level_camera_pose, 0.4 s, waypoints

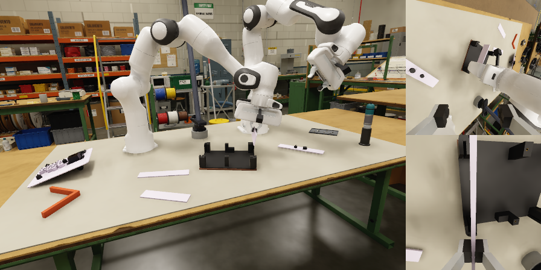R 216 277 970, -22 98 -2, -96 -21 17, 3. L 471 83 969, -67 71 -22, -67 -70 -22, 60. Camera 1172, -2 29 96, 100 5 0
R554569492478598498404479517003 L618521492433571478433430478060

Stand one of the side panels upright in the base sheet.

R554576493477597497404478517000 L620521493433571478432430478060
